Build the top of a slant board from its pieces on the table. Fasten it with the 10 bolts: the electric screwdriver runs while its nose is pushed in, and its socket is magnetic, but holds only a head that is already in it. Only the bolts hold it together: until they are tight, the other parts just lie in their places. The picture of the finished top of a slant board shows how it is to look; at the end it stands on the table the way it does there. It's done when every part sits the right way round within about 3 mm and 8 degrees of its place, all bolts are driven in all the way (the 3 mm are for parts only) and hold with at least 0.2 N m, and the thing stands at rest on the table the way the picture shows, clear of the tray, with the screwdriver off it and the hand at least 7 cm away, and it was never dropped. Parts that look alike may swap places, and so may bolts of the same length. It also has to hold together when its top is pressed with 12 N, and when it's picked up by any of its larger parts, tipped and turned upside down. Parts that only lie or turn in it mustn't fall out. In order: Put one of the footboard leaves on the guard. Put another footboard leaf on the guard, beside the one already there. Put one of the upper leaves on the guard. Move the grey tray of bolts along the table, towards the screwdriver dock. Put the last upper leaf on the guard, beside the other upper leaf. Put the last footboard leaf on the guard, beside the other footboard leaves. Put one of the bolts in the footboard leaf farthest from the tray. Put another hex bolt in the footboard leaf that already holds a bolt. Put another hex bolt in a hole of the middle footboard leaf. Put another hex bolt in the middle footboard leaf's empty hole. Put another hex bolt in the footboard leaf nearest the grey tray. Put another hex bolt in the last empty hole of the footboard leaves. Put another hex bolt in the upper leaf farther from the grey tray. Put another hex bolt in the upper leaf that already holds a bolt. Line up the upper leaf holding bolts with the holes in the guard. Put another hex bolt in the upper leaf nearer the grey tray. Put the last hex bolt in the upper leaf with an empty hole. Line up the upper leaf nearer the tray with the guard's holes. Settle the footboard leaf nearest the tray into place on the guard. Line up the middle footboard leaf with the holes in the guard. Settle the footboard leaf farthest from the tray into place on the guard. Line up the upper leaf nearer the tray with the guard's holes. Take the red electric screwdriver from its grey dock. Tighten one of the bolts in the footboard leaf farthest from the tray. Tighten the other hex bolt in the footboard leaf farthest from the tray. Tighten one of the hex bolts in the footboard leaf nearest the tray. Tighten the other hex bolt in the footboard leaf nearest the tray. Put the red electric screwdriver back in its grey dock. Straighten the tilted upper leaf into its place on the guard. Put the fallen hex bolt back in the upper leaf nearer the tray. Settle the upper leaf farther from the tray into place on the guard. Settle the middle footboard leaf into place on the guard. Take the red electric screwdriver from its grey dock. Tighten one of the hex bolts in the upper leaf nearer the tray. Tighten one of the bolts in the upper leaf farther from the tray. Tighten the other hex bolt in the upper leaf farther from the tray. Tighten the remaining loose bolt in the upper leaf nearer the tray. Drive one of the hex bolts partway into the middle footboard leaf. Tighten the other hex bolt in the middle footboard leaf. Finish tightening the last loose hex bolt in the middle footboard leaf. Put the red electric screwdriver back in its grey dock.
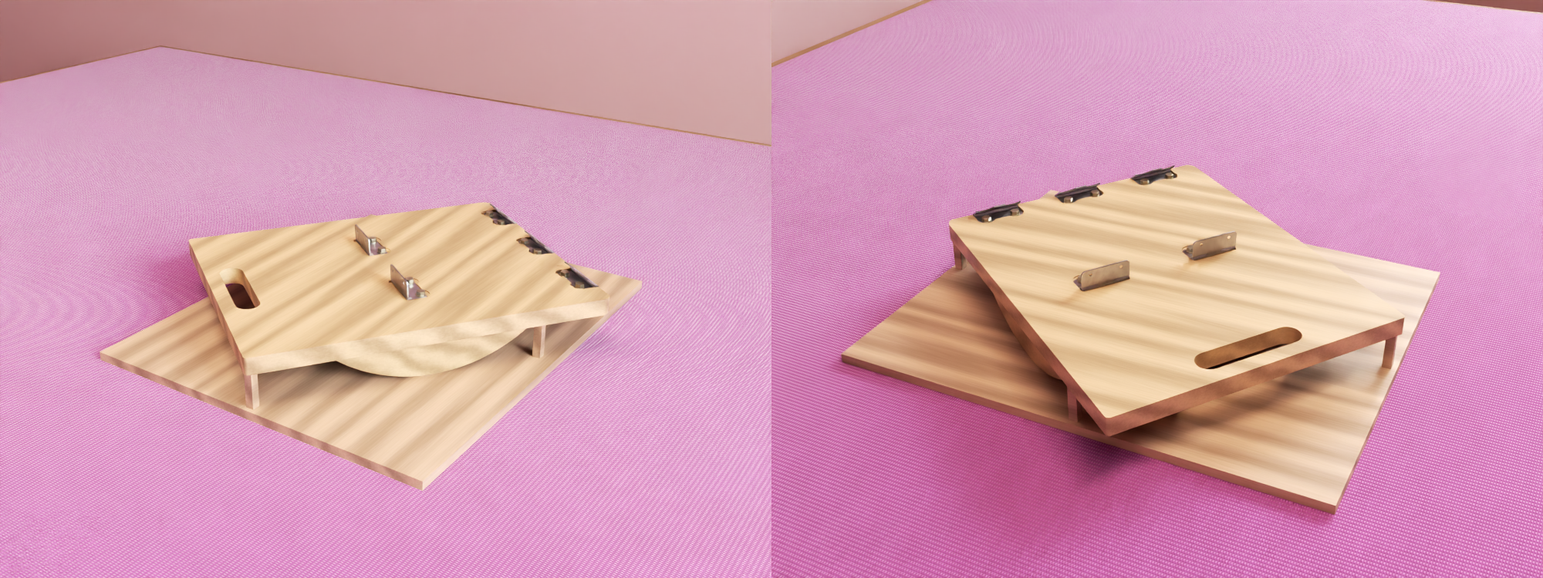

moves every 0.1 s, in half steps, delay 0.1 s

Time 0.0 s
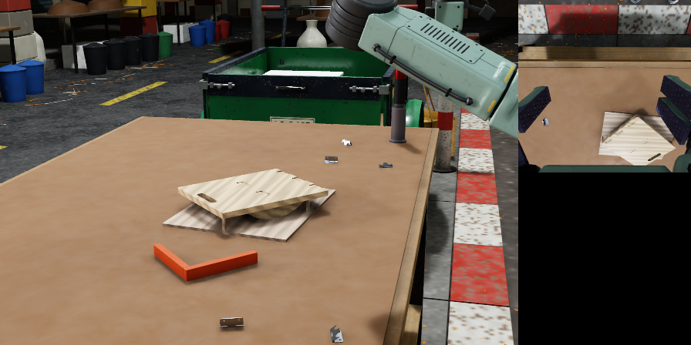C516 R590556609500600500473500404120e537519540

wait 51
R499500501500500500460
R496512516500500500460
R491526537500500500460
R485544559500500500460
R479556576500500500460
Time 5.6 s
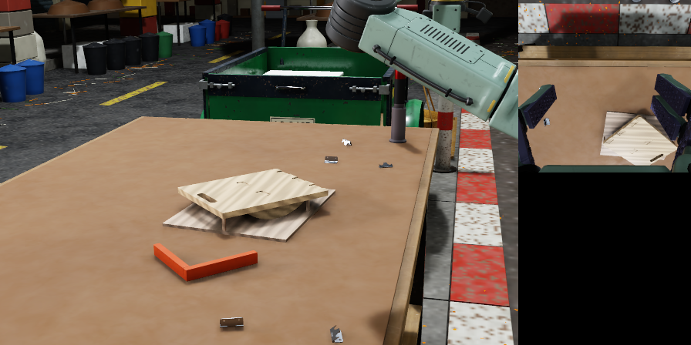C516 R589558612500600500473500404106e537520542

R478564583
R481564580
R481562580
R481560580
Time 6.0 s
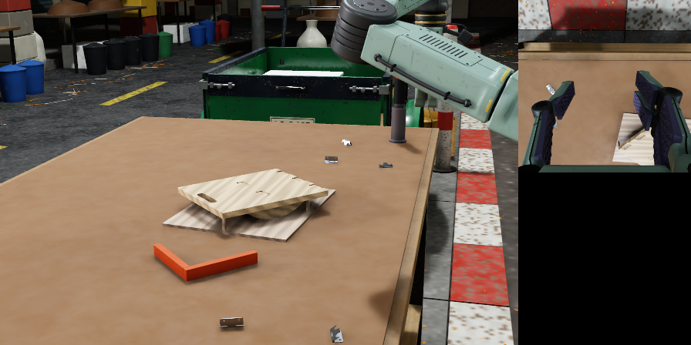C516 R585571628500600499473499404068e540527552

R479562585
R476564585
R478564586
R478564586
